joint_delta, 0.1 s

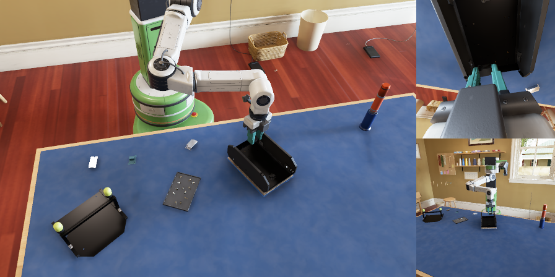R joints 46 78 -97 110 76 -87 58, 840 17 851, 0 0 -100, 12 -99 0, 29. Torso joints 379. Base. Camera 1489 -558 1819, -57 33 -75, 50 87 0

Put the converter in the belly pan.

R497470467478461525493471 B500500500
